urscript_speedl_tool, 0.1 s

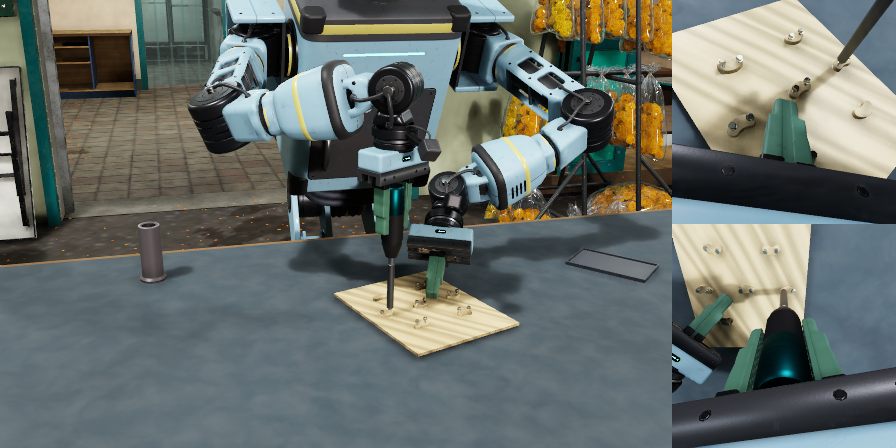R 87 349 1023, 0 100 0, -72 0 -70, 35. L 164 491 1087, -22 56 -80, -96 0 27, 0. Base. Camera 513, 0 32 95, 100 0 0

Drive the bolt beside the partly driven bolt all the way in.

speedl(in_tool([0.000, 0.000, 0.000, 0.00, 0.00, 0.00]), a=5) # right
rq_move(197) # right
speedl(in_tool([0.000, 0.000, 0.000, 0.00, 0.00, 0.00]), a=5) # left
rq_move(255) # left
set_base([0.000, 0.000, 0.00])
